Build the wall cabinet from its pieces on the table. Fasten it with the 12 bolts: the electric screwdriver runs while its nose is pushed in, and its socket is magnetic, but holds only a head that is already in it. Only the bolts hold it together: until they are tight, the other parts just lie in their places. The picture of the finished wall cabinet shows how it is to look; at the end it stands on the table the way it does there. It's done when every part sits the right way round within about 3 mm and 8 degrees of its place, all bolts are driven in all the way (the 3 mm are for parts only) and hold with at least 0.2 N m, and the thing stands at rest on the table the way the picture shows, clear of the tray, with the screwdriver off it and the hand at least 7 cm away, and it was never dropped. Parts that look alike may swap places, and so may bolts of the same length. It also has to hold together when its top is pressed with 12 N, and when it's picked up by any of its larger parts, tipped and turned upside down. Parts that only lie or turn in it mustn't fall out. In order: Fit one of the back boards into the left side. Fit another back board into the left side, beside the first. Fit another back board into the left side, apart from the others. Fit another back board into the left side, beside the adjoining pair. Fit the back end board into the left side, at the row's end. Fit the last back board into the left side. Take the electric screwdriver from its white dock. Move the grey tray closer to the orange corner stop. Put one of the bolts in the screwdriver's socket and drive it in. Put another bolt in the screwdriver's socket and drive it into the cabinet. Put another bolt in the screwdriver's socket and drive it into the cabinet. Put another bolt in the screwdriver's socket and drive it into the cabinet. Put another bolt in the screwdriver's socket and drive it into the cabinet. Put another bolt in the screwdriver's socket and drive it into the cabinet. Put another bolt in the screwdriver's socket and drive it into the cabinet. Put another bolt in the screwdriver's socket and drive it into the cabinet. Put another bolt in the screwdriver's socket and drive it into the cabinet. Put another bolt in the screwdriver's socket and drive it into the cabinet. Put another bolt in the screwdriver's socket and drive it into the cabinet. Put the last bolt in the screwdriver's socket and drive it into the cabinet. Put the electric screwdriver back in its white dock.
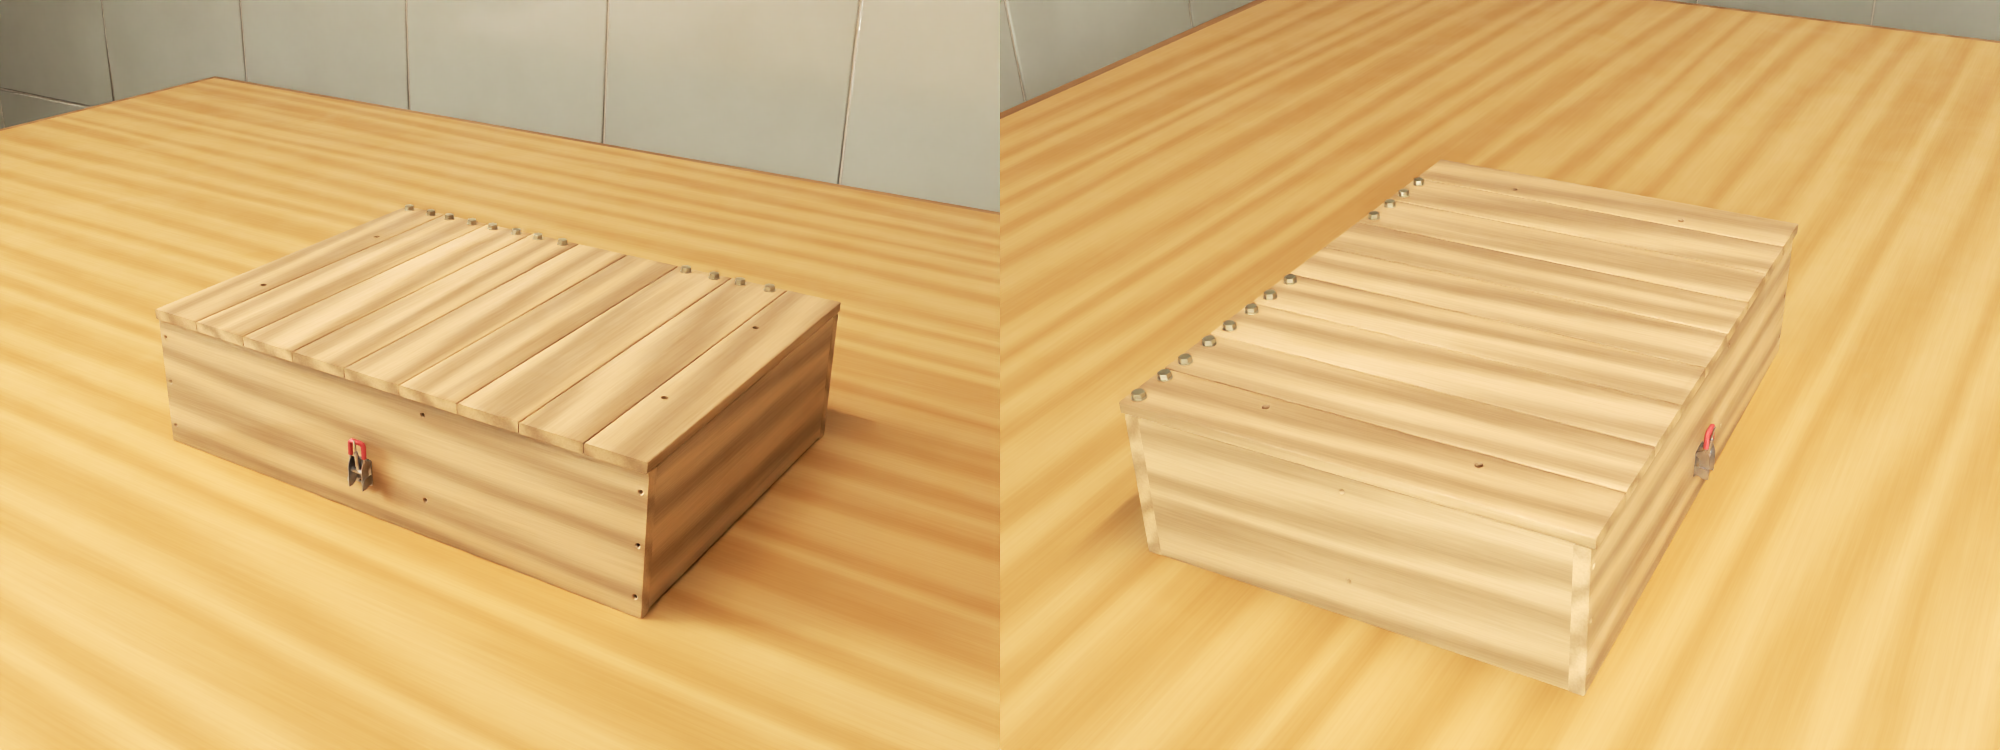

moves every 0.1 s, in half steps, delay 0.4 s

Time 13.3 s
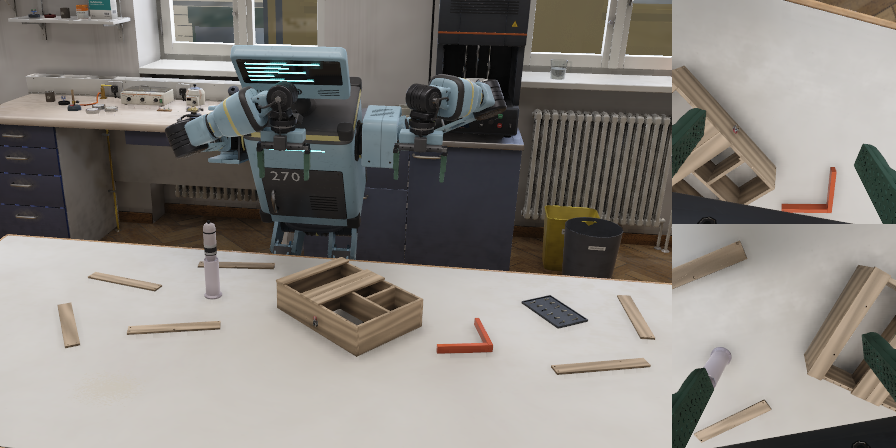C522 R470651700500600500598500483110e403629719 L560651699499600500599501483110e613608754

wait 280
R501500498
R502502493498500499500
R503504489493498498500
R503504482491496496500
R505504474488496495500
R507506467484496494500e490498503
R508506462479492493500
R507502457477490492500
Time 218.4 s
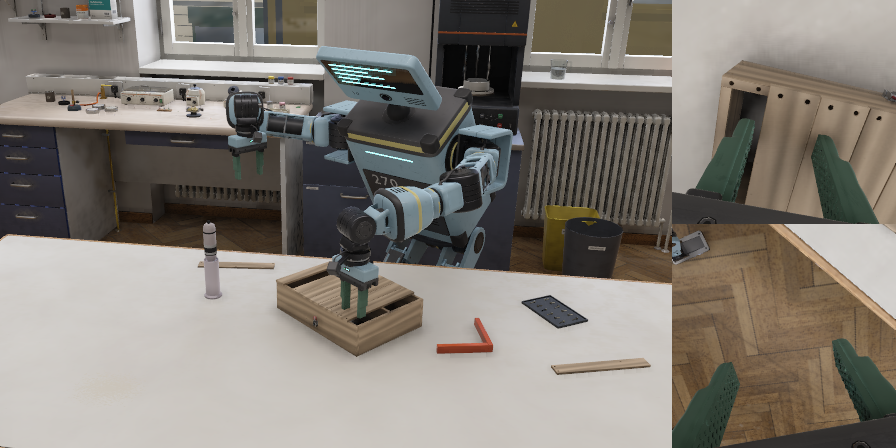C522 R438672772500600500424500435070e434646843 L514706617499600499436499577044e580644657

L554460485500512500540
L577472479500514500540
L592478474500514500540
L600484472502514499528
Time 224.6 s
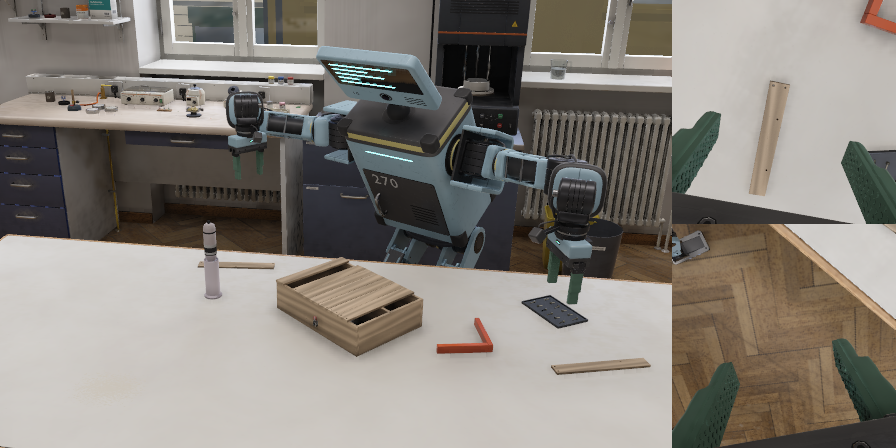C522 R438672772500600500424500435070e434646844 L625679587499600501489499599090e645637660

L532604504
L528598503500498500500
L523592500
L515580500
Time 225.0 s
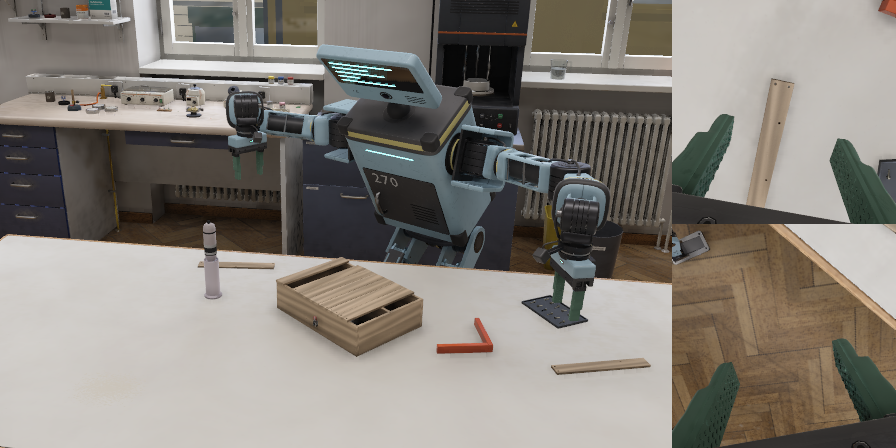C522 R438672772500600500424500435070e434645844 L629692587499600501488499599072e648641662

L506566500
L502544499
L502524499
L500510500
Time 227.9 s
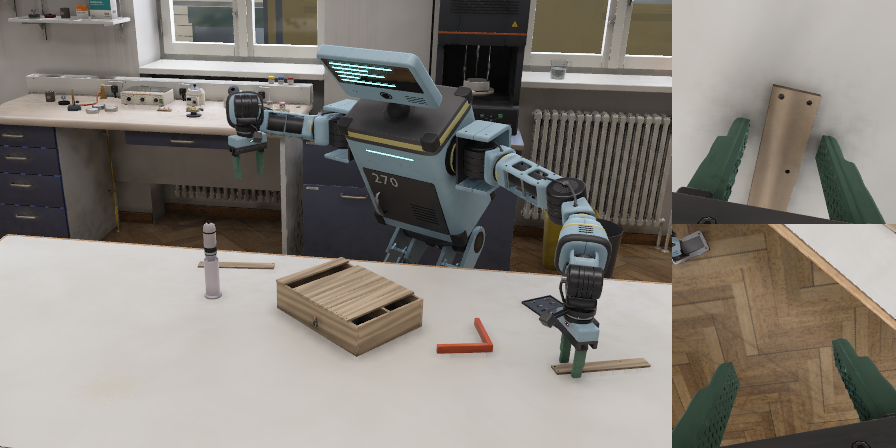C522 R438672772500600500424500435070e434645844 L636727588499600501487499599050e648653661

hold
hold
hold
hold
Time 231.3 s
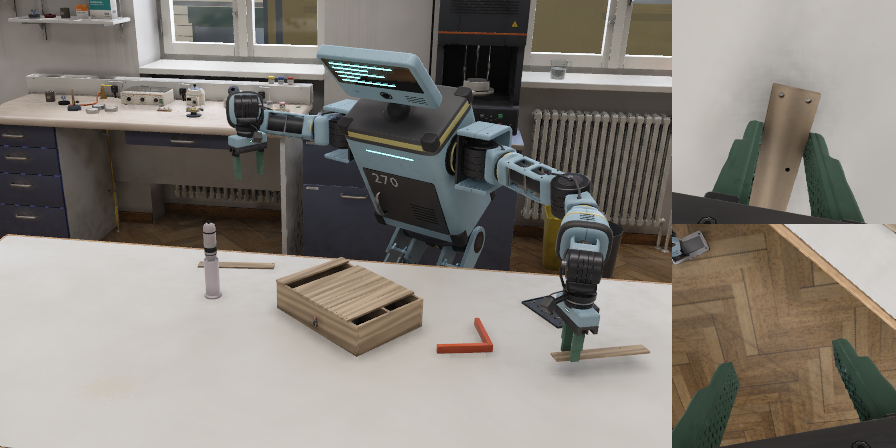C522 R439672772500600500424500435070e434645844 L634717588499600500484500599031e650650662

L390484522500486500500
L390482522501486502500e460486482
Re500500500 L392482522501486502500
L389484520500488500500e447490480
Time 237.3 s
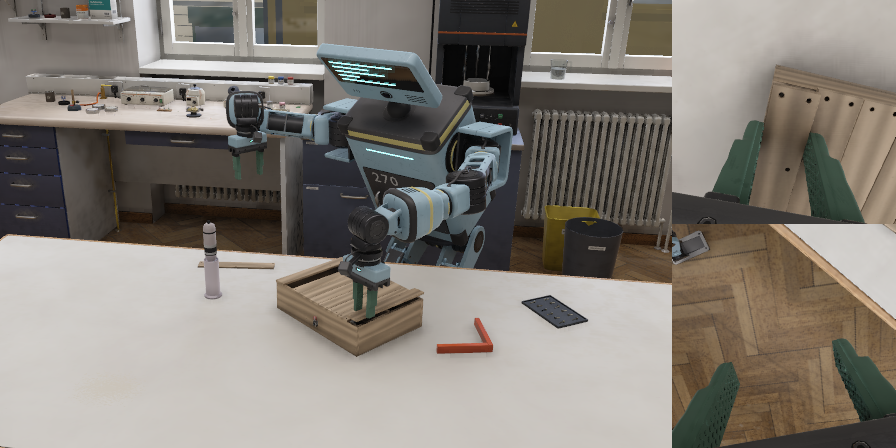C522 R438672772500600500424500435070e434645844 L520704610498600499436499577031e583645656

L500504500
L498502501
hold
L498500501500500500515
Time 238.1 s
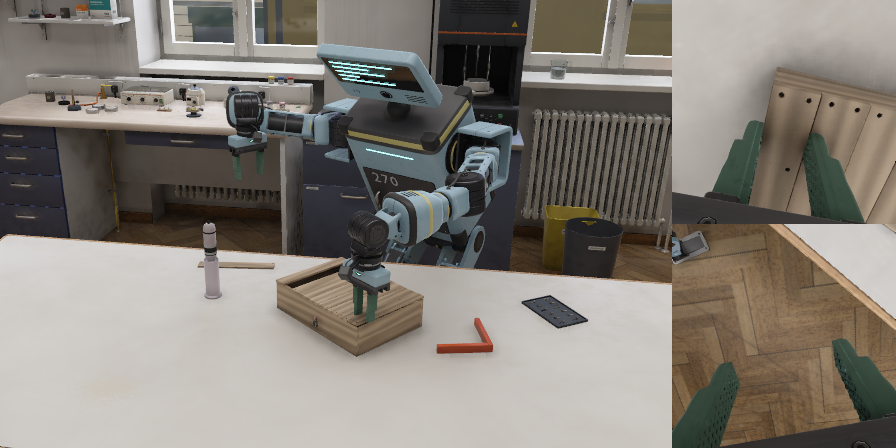C522 R438672772500600500424500435070e434645844 L520706610498600499436499577031e583646656

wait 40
R497500497500506500500 L500496500
R491502490500518500500 L498488501
R480504479500536500520 L501474502500502500500
R468506461500560500500 L503456503500506500500
R460508447500580500500 L513448509500514500500
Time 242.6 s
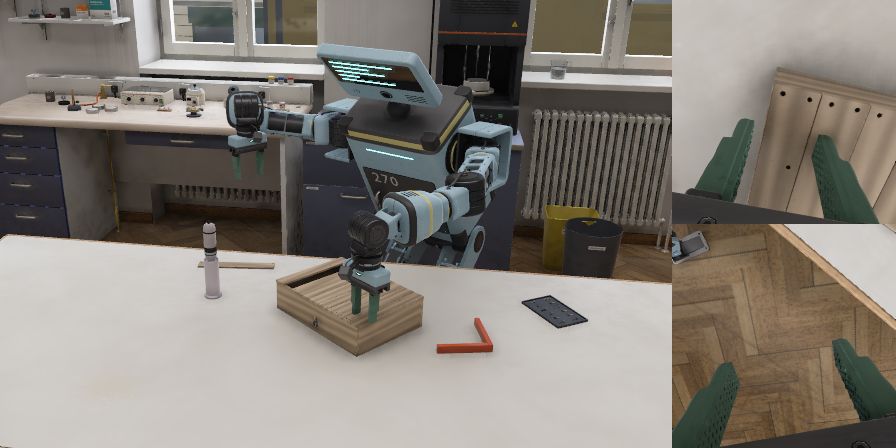C522 R438672772500600500424500435070e434645844 L520706610498600499436499577044e583646656

R455508442500592500500 L531450522500524500500
R453508443500594500500 L551458536500532500526
R455510442501596502500e491494446 L569462547502536499500e598472487
R457510441501596502500e494482450 L578470555501536498500
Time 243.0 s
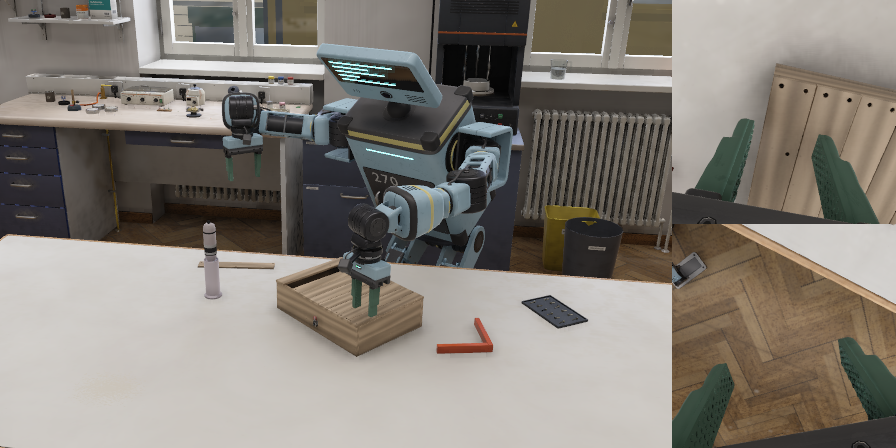C522 R434673767500600500409501458085e432645839 L521701611498600499437499578044e584644656

R452508441499596502500 L579472559501536498500
R450508441499594502500 L579476561501536498500
R450506439498594501500 L579468561502536499500
R450508441500594500500e501490437 L581468559502536499500
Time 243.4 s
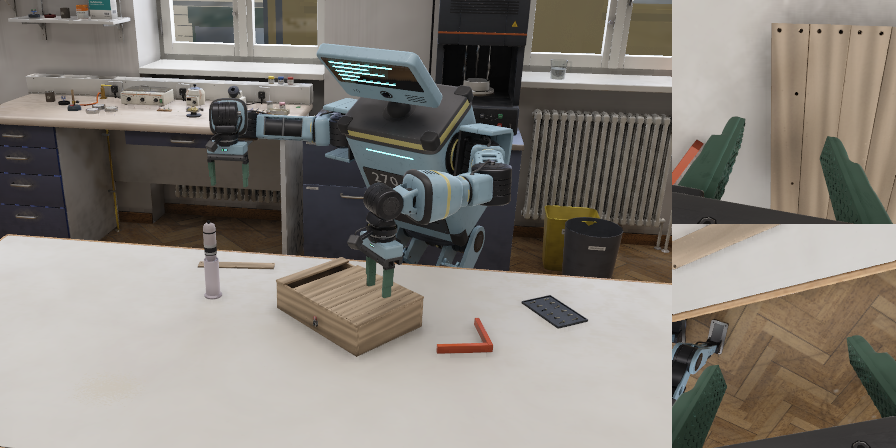C522 R424675755501600501404501527090e430646827 L531691617498600499456500590064e600638653

R453508444501592502500 L581470559502538499500e584494520
R460504453501580502500e507494444 L581472560503538497500
R471500462499558502500 L579466559501536498500
R482510480499534502500 L579474559503536497500
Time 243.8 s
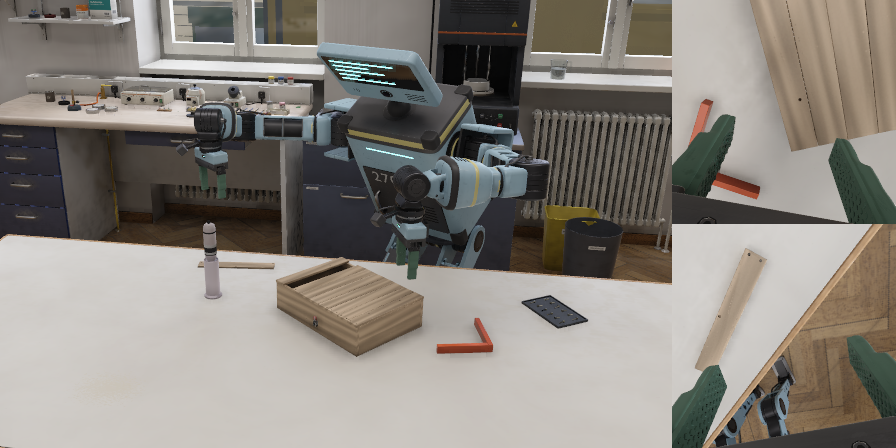C522 R414677742501600500445501584090e429644814 L548685630499600499481501598070e622636654

R491502490499514502500 L576470556502534499500
L566474550502530499500
L547482535501522498500
L526490520501514498500
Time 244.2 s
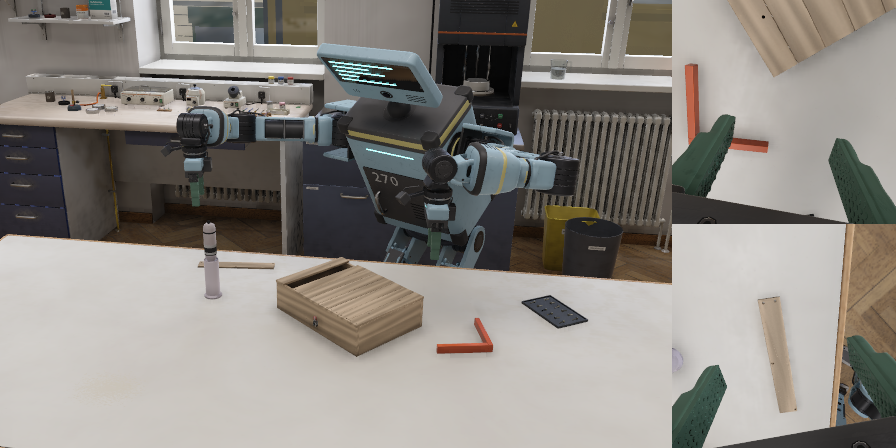C522 R405678732501600501500499600090e430642802 L565678643499600500509500600070e640635659

L510496507
hold
L500500500
hold
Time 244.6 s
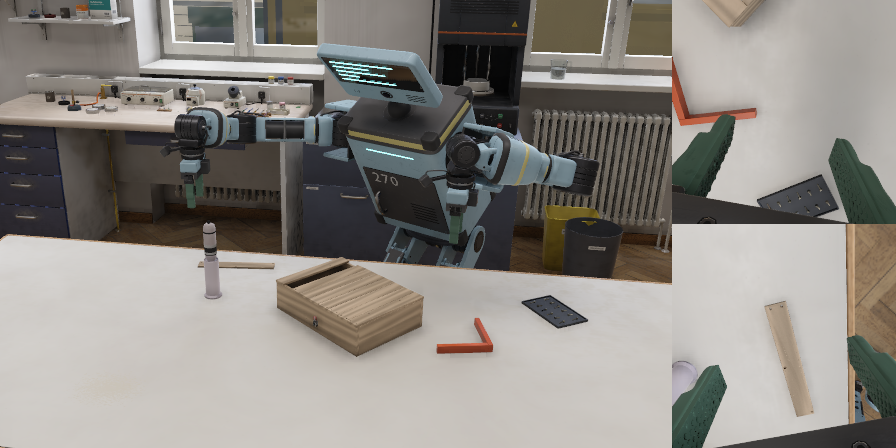C522 R404678731500600500507500600090e430642801 L579673653499600500531500595070e653637665

hold
hold
hold
hold
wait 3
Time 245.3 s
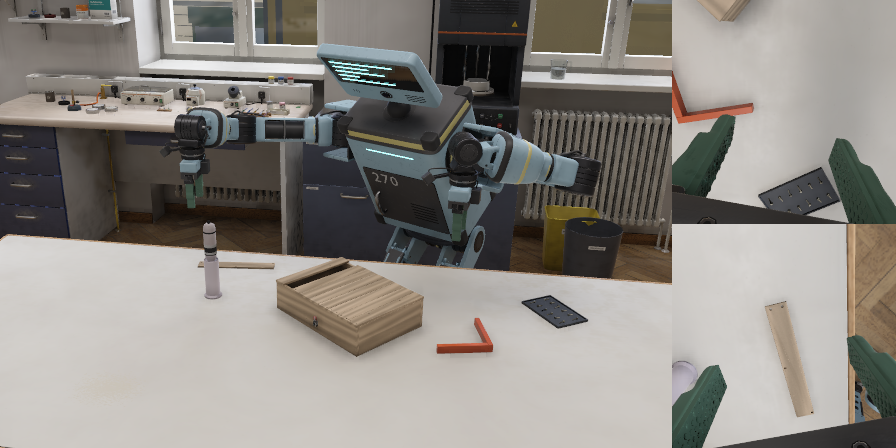C522 R404679731500600500507500600090e430642801 L581672654500600501533499594070e654637665

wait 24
R502504499
R508516498
R518536497500500500482
R528558494
R535574492
R539584491500498500500
R540586489
R540586489
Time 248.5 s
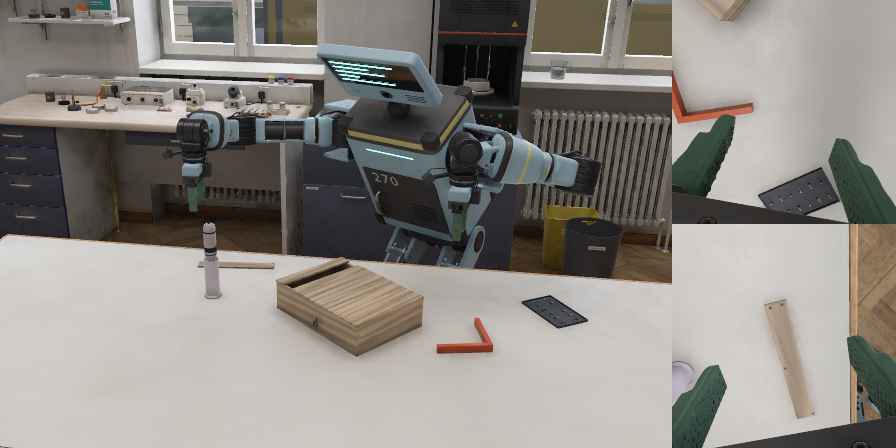C522 R406682731500600500507500600087e430644801 L581672654500600501533499594070e654637665

R537582490
R529576492499498498500
R519568495
R510562499
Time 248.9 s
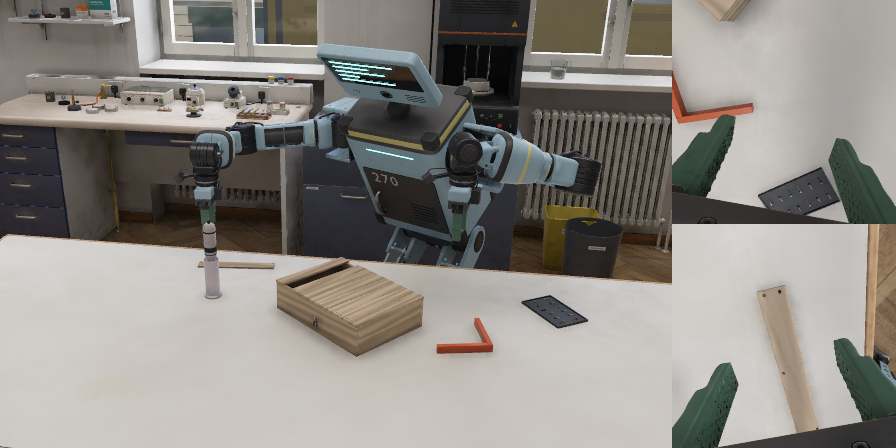C522 R414700729500600500506500600072e430652803 L580672654500600501533499594070e654637665

R504550501
R500534500
R498518501
hold
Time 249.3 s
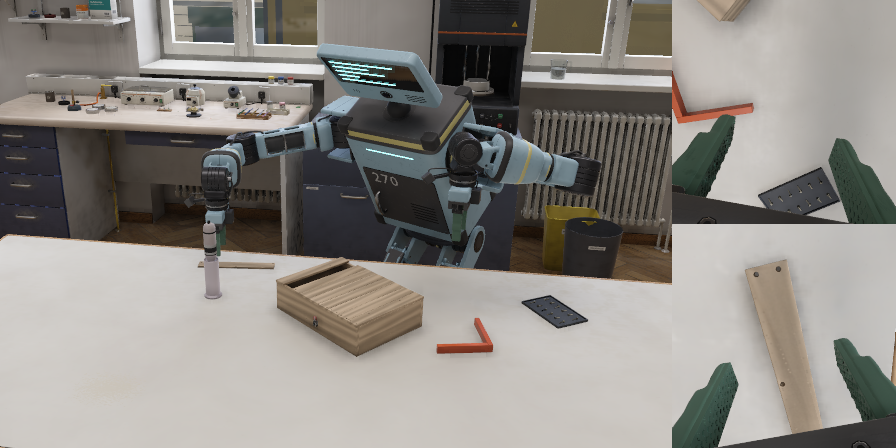C522 R421716727501600500505500600072e431660803 L581672654500600501533499594070e654637665

hold
R500500500
hold
hold
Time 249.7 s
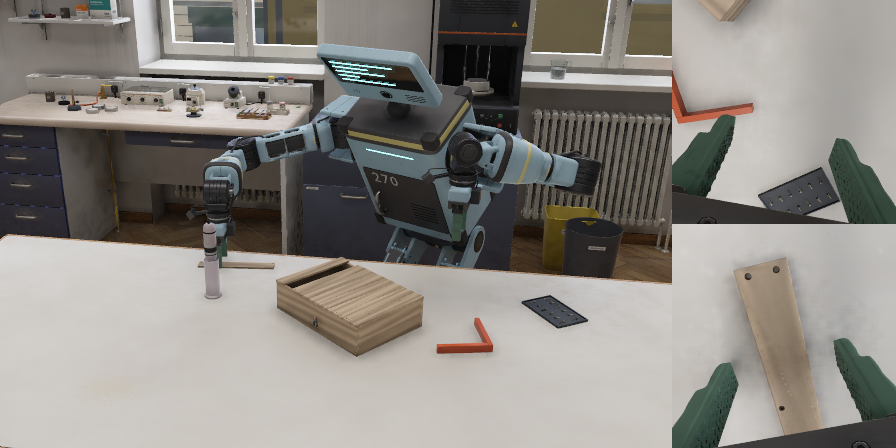C522 R421725727501600500505500600072e432663802 L580672654500600501533499594070e654637665

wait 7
R500500500500500500478
hold
R498502501
R499508502
R501512502
R500512500
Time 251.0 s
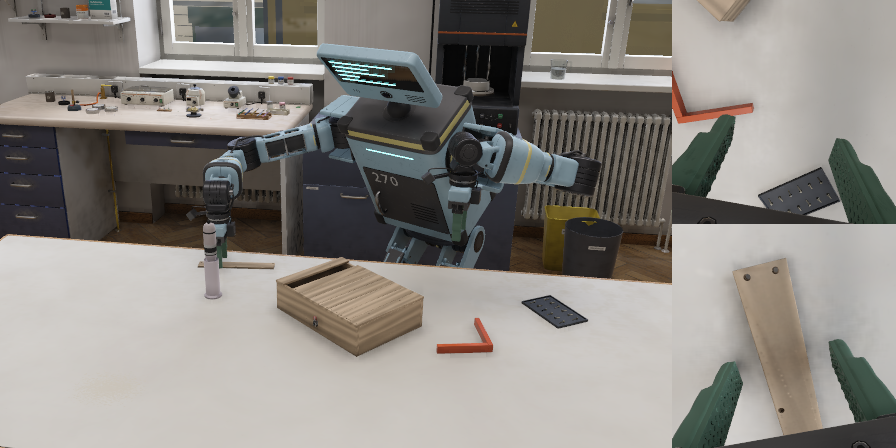C522 R421725727501600500505500600058e432663803 L581672654500600501533499594070e654637665

R499510498e498498499
R500512500
R500500500 L500500500
hold
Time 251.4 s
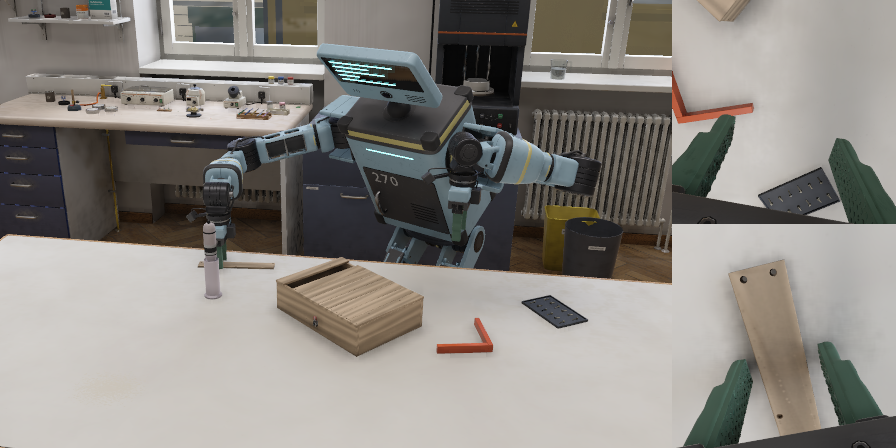C522 R421726727501600500505500600050e432664803 L580672654500600501533499594070e654637665

hold
hold
hold
hold
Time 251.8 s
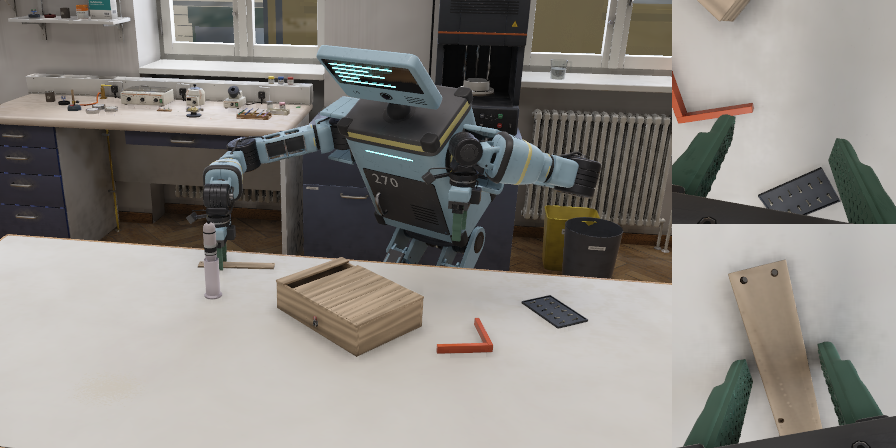C522 R421727727501600500505500600050e432664802 L581672654500600501533499594070e654638665

hold
hold
R500500500500500500460
R500498500500500500460
R500498500500500500460
R500500500500500500466
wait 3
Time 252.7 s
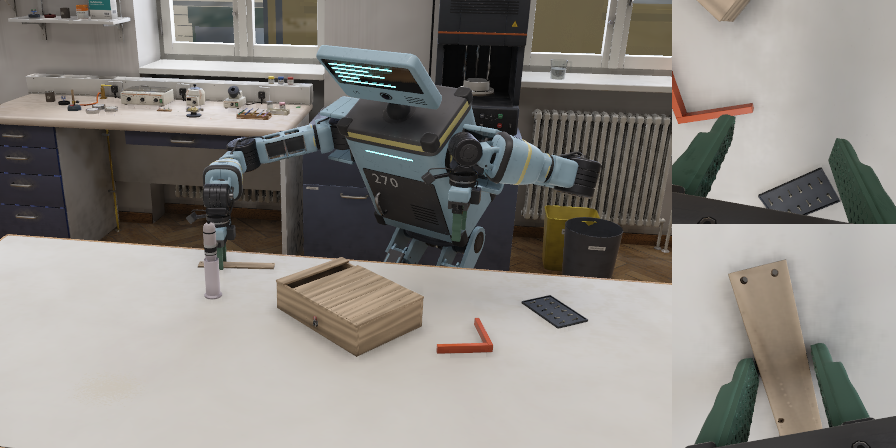C522 R421727727501600500505500600034e432664802 L580672654500600501533499594070e654638665

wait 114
R500496500 L498500501500498500500
R500486500 L487502506503492503500
R502472499497500497500 L472502510506482507514
R509454493488498487500 L449504518509468510500
R520440488478494475500 L430504526516456512500
R544434479466490460500 L419504531521450517500
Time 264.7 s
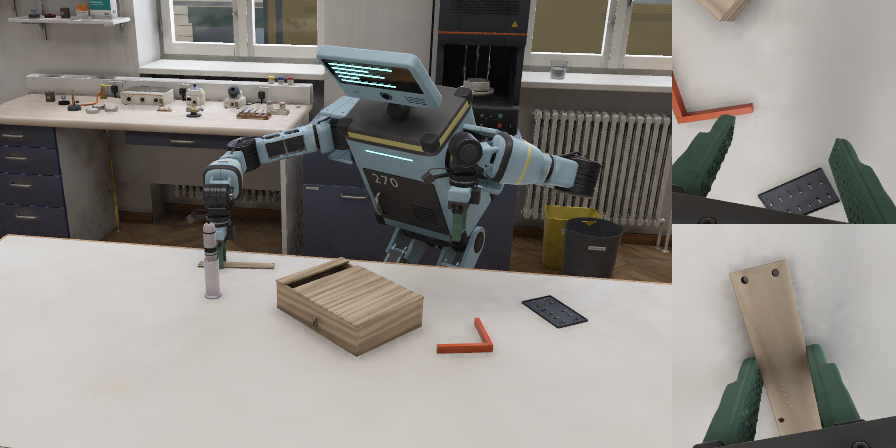C522 R421727727501600500505500600033e432664802 L580672654500600501532499595070e654638665

R569434471454488448500 L417502531526448518500e469492486
R590436465450488446500 L417502529530448519500
R604436463448488448500 L415502530535448521500
R606436462449488452500 L415502532541450522500
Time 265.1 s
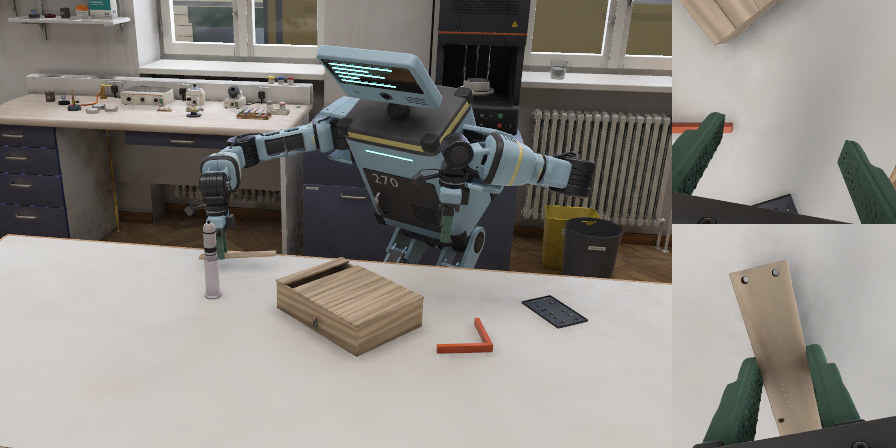C522 R423718726510599491503508600033e431661806 L570673658493599507511493599084e648637662

R606436464452488455500 L414500534547452520500
R602436465454490461500 L415500536551454521500
R602436463456492462500 L415500536555456520500e483520492
R600434464457494466500 L414498534562460520500
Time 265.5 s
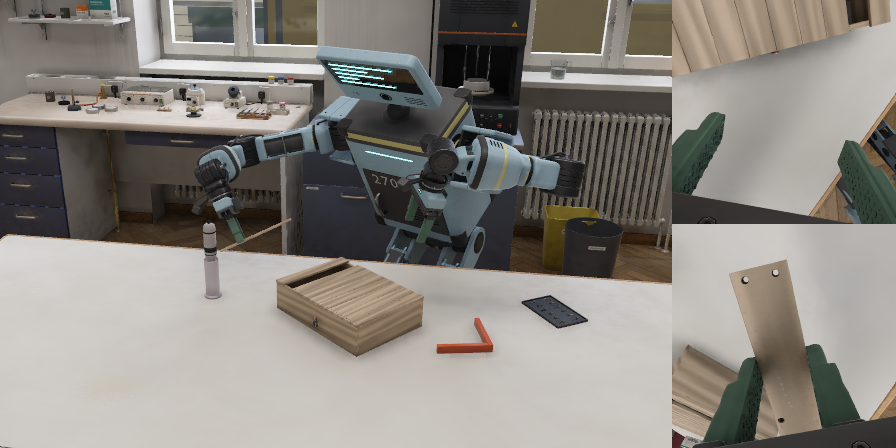C522 R441704718546580461504542591033e431666815 L552674665474594523475471592084e642637659

R599432466459496472500 L413496530568464521500
R597432469464496475500 L417492529572468521500
R596432471465496479500 L422488532577472522500
R592438472469498484500 L426488531581480521500
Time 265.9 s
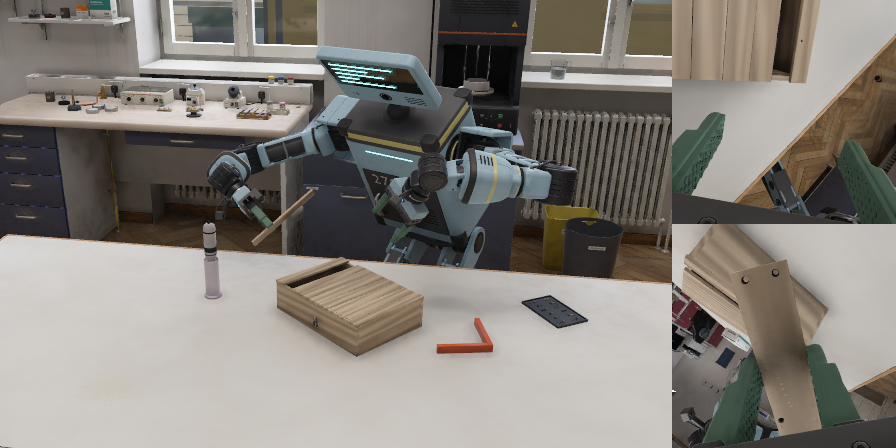C522 R463690710569546444514568572033e433674817 L533674672451576542454436561084e637641657

R582444475473500487500 L431488529576486520500
R559462481481500491500 L445490528559490517500
R537478490488500495500 L458492526541494513500
R518490497 L471496523521498509500
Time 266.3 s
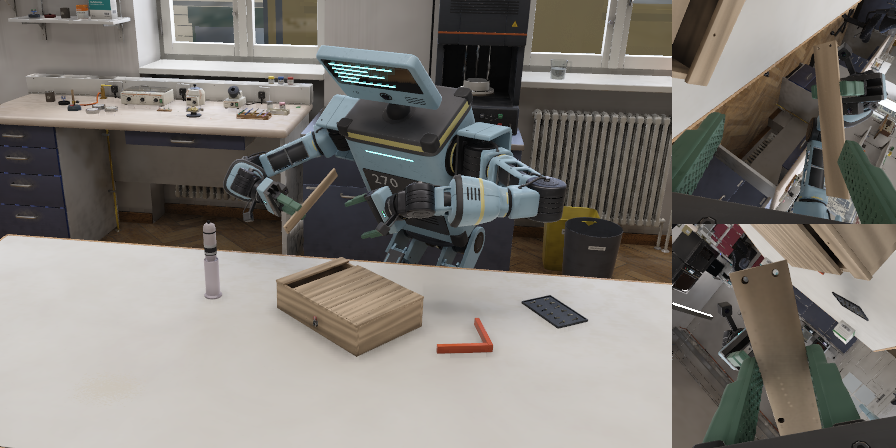C522 R484675703576515437526582551033e437683813 L515672679430540559456411507084e630651655

L483498513
L493498504
L499500502500500500500
hold
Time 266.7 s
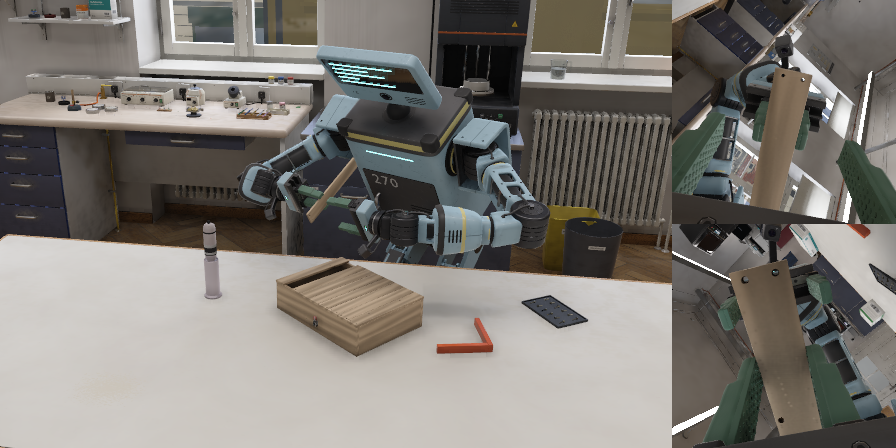C522 R498666699577500436531587539033e440688806 L503670686423502563467413463084e622667655

hold
hold
hold
hold
